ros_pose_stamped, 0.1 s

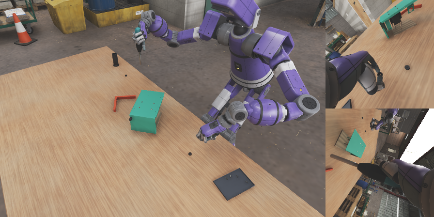R 567 -362 355, 94 -6 -34, 6 100 0, 0, tips 65 96 78, 21 36 85, 5 31 77, -12 23 56. L 529 229 53, 2 -1 -100, -86 51 -2, 4, tips 18 -33 106, 18 -59 108, 6 -45 63, -10 -43 56. Base. Camera 1108 654 845, -46 -61 -65, -80 60 0
right_pose: {position: {x: 0.5670, y: -0.3619, z: 0.3550}, orientation: {x: 0.026, y: 0.819, z: -0.020, w: 0.573}}
right_gripper: {position: 0.0000}
right_thumb: {thumb_x: 0.0648, thumb_y: 0.0962, thumb_z: 0.0781}
right_index: {index_x: 0.0205, index_y: 0.0356, index_z: 0.0848}
right_middle: {middle_x: 0.0046, middle_y: 0.0312, middle_z: 0.0771}
right_ring: {ring_x: -0.0116, ring_y: 0.0227, ring_z: 0.0564}
left_pose: {position: {x: 0.5290, y: 0.2294, z: 0.0528}, orientation: {x: -0.497, y: 0.868, z: -0.011, w: 0.005}}
left_gripper: {position: 0.0038}
left_thumb: {thumb_x: 0.0176, thumb_y: -0.0331, thumb_z: 0.1062}
left_index: {index_x: 0.0182, index_y: -0.0591, index_z: 0.1076}
left_middle: {middle_x: 0.0062, middle_y: -0.0447, middle_z: 0.0629}
left_ring: {ring_x: -0.0101, ring_y: -0.0427, ring_z: 0.0557}
base: {forward: 0.0000, left: 0.0000, turn_left: 0.000}

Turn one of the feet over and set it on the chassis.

right_pose: {position: {x: 0.5664, y: -0.3618, z: 0.3558}, orientation: {x: 0.025, y: 0.820, z: -0.019, w: 0.571}}
right_thumb: {thumb_x: 0.0642, thumb_y: 0.0955, thumb_z: 0.0796}
right_index: {index_x: 0.0210, index_y: 0.0353, index_z: 0.0756}
right_middle: {middle_x: 0.0048, middle_y: 0.0327, middle_z: 0.0688}
right_ring: {ring_x: -0.0113, ring_y: 0.0272, ring_z: 0.0508}
left_pose: {position: {x: 0.5474, y: 0.1955, z: 0.0668}, orientation: {x: -0.497, y: 0.868, z: -0.011, w: 0.005}}
left_gripper: {position: 0.0000}
left_thumb: {thumb_x: 0.0178, thumb_y: -0.0389, thumb_z: 0.1034}
left_index: {index_x: 0.0194, index_y: -0.0525, index_z: 0.1050}
left_middle: {middle_x: 0.0062, middle_y: -0.0446, middle_z: 0.0627}
left_ring: {ring_x: -0.0101, ring_y: -0.0427, ring_z: 0.0556}
